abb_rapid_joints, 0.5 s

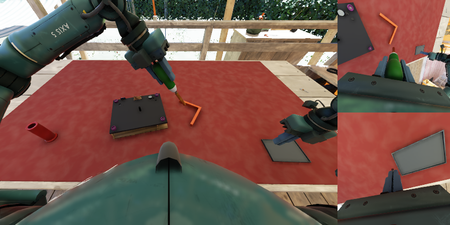R joints 69 101 -80 121 -84 75 32, 299 -420 75, 1 16 -99, -23 -96 -15, 2. L joints 91 32 -68 104 -75 81 59, 423 10 269, 1 -52 -85, -27 -82 50, 34. Torso joints 311. Base. Head 0 50. Camera 106 1 475, 64 0 -77, 0 -100 0
T_ROB_R: MoveAbsJ [68.6,100.6,-80.5,120.6,-83.9,74.8,31.9], vmax, fine, tool0;
T_ROB_R: g_MoveTo 1.8;
T_ROB_L: MoveAbsJ [90.6,32.4,-68.4,104.4,-75.4,80.9,58.9], vmax, fine, tool0;
T_ROB_L: g_MoveTo 34.1;
Set_torso [311.1];
Set_base [0.0,0.0,0.0];
Set_head [0.0,50.0];

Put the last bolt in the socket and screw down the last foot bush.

T_ROB_R: MoveAbsJ [70.3,88.2,-75.6,121.8,-74.4,74.0,8.2], vmax, fine, tool0;
T_ROB_R: g_MoveTo 0.1;
T_ROB_L: MoveAbsJ [87.9,32.5,-68.1,105.6,-76.6,76.7,59.1], vmax, fine, tool0;
T_ROB_L: g_MoveTo 0.9;
Set_head [0.0,49.9];
